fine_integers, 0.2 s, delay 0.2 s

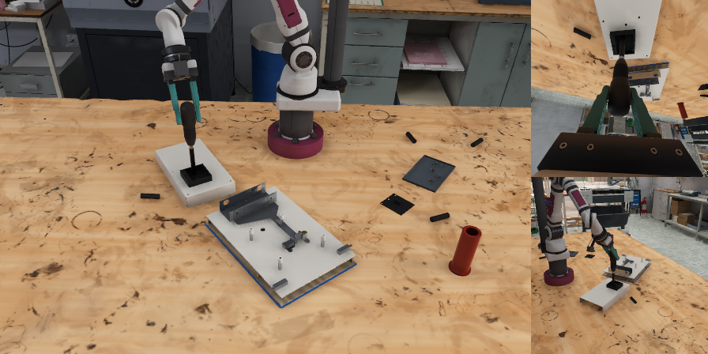R 226 -274 212, 54 19 -82, -34 94 0, 37. Camera 1276 -46 815, -80 -3 -60, -4 100 0
22560,-27363,21159,-4435,25024,1368,3660

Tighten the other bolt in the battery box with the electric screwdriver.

24130,-26361,21230,-4677,25983,989,2678
